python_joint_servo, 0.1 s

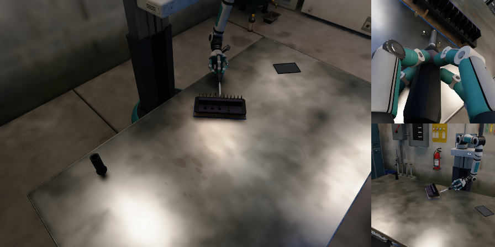R joints -46 82 110 -93 70 -58, 441 55 61, 66 -67 -34, -75 -58 -30, 26, tips 0 -22 143, 15 -5 143, 4 17 142, -18 15 144, -25 -11 145. Torso joints 832. Base. Camera 1103 -917 973, -45 47 -76, 73 69 -1
arm.servo_j([-0.804, 1.426, 1.924, -1.616, 1.222, -1.019])
arm.gripper.move(0.026)
arm.move_thumb(0.000, -0.022, 0.143)
arm.move_index(0.015, -0.005, 0.143)
arm.move_middle(0.004, 0.017, 0.142)
arm.move_ring(-0.018, 0.015, 0.144)
arm.move_little(-0.025, -0.011, 0.145)
torso.move(0.832)
base.move(0.000, 0.000, 0.000)

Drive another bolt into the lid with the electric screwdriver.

arm.servo_j([-0.771, 1.427, 1.927, -1.650, 1.231, -1.014])
arm.gripper.move(0.011)
arm.move_thumb(0.000, 0.002, 0.127)
arm.move_index(-0.016, 0.004, 0.119)
arm.move_middle(-0.009, -0.012, 0.119)
arm.move_ring(0.003, -0.017, 0.114)
arm.move_little(0.012, 0.007, 0.114)
